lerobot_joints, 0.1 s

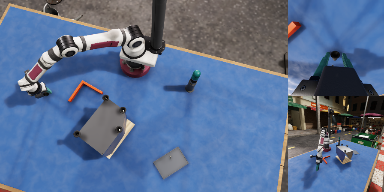R joints 49 60 69 -27 61 -95, 308 -407 19, -12 -10 -99, 61 -80 0, 42. Camera 560 228 1307, -29 -10 -95, -29 96 -1
{"j1.pos": 48.7, "j2.pos": 60.2, "j3.pos": 68.9, "j4.pos": -27.5, "j5.pos": 60.8, "j6.pos": -95.3, "grip.pos": 52}

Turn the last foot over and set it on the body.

{"j1.pos": 44.2, "j2.pos": 62.2, "j3.pos": 67.1, "j4.pos": -40.0, "j5.pos": 65.1, "j6.pos": -85.6, "grip.pos": 52}
